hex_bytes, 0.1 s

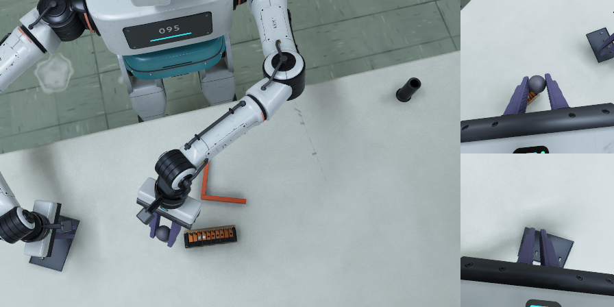R -428 1205 133, 10 99 6, -12 7 -99, 12. L -150 1046 105, -20 90 -40, -90 0 44, 35. Base. Camera 1278, 1 96 28, 100 -1 0

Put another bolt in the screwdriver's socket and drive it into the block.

7028148277D3745865E89800800800800800800CC3800800800
